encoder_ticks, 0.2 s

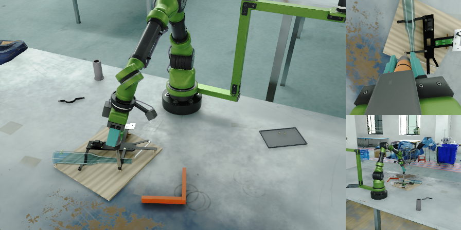R joints -12 24 -10 95 -34 66 60, 462 -33 160, 12 -29 -95, -92 -39 0, 35. Camera 1054 430 787, -73 -33 -60, -41 91 0
1916,2317,1936,3126,1665,2797,2733,35

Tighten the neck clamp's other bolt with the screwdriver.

1917,2317,1936,3126,1665,2797,2734,25
